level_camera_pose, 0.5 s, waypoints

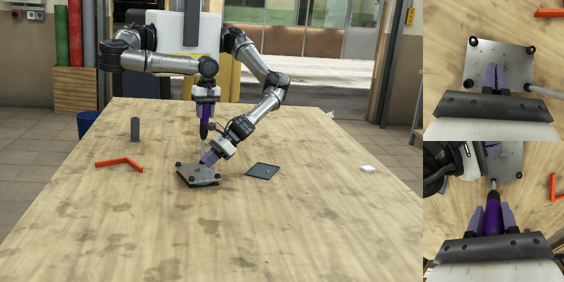R 1 411 1590, 1 100 -2, -94 0 -35, 32. L 19 560 1495, -68 69 -26, -35 0 94, 2. Base. Camera 633, 2 31 95, 100 -6 0
R500603647501600498406500465032 L505640624432569474465500594002 B500500500

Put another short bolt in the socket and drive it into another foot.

R500604648502600498406501465000 L503646623435572476465500594000
